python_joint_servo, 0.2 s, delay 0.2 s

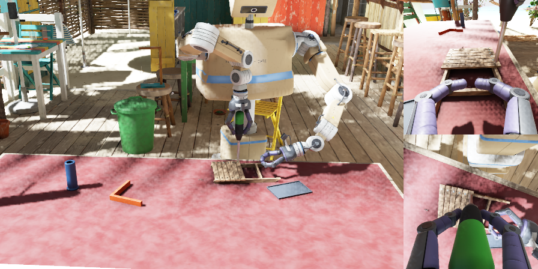R joints 111 4 -114 128 -61 2 121, 249 -107 166, 1 0 -100, 0 100 0, 28, tips 0 -22 145, 0 22 146. L joints 47 19 -83 64 -34 33 114, 335 -36 54, -16 -93 -34, -99 17 0, 12, tips 0 15 130, 0 -14 130. Torso joints 527. Base. Camera 1848 -656 828, -90 22 -37, 23 97 0
right.servo_j([1.934, 0.063, -1.985, 2.241, -1.059, 0.041, 2.113])
right.gripper.move(0.028)
right.move_thumb(0.000, -0.022, 0.145)
right.move_index(0.000, 0.022, 0.146)
left.servo_j([0.816, 0.327, -1.442, 1.116, -0.591, 0.572, 1.995])
left.gripper.move(0.012)
left.move_thumb(0.000, 0.015, 0.130)
left.move_index(0.000, -0.014, 0.130)
torso.move(0.527)
base.move(0.000, 0.000, 0.000)

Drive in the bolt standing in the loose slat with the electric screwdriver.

right.servo_j([1.926, 0.059, -1.990, 2.237, -1.058, 0.033, 2.113])
right.gripper.move(0.013)
right.move_thumb(0.000, 0.005, 0.133)
right.move_index(0.000, -0.017, 0.125)
left.servo_j([0.817, 0.327, -1.442, 1.115, -0.591, 0.572, 1.995])
left.move_index(0.000, -0.014, 0.131)
